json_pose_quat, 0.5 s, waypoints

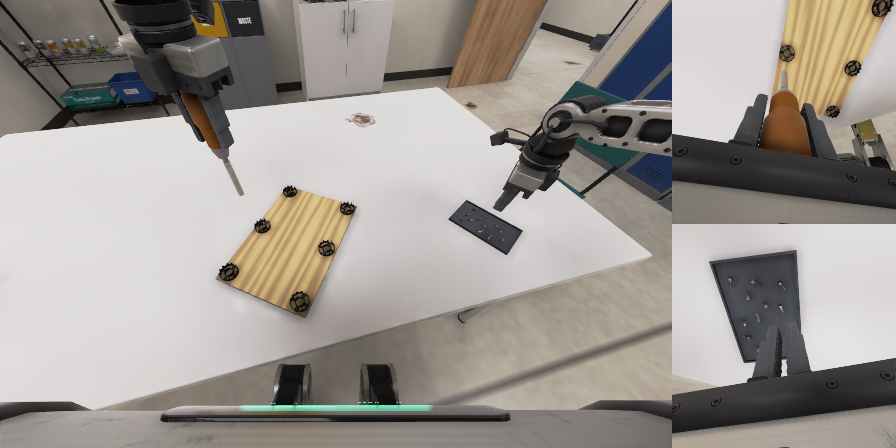R 484 -398 61, 0 0 -100, 77 -64 0, 7. L 440 191 265, 0 0 -100, -39 -92 0, 37. Base. Head 0 52. Camera 115 0 455, 62 0 -79, 0 -100 0
{"right": {"position": [0.484, -0.398, 0.061], "rotation": [0.002, 0.905, 0.426, 0.000], "gripper": 0.007}, "left": {"position": [0.440, 0.191, 0.265], "rotation": [0.002, -0.980, 0.200, 0.000], "gripper": 0.037}, "base": [0.000, 0.000, 0.000], "head": [-0.002, 0.908]}

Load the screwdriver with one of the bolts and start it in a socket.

{"right": {"position": [0.484, -0.398, 0.034], "rotation": [0.001, 0.861, 0.508, 0.000], "gripper": 0.009}, "left": {"position": [0.440, 0.191, 0.266], "gripper": 0.027}, "head": [0.000, 0.906]}
